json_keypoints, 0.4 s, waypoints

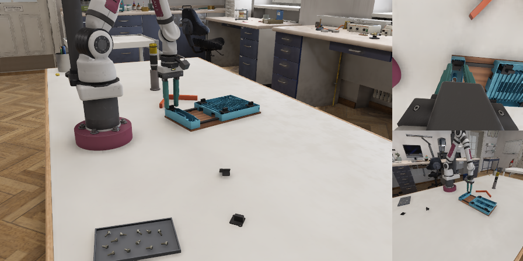R 253 105 812, 0 0 -100, 98 22 0, 27. Camera -106 -1009 1186, 35 86 -38, 93 -38 0
{"arm": {"points": [253.2, 105.1, 932.0, 230.4, 100.0, 812.0, 276.3, 110.3, 812.0]}}

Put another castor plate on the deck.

{"arm": {"points": [248.7, 65.3, 951.1, 224.2, 62.7, 831.0, 274.0, 68.2, 831.2]}}
